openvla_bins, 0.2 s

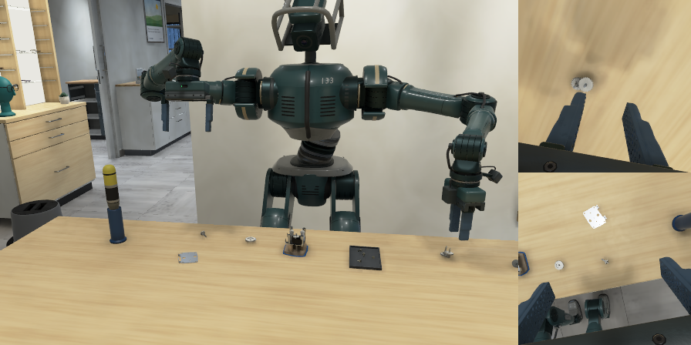R -196 -123 1156, -2 100 3, -98 -3 19, 110. L 488 143 1042, 2 96 28, 3 28 -96, 40. Base. Camera 530, -3 -96 -28

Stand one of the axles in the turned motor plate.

128 128 128 128 128 128 255 164 129 119 127 89 116 92 128 128 128
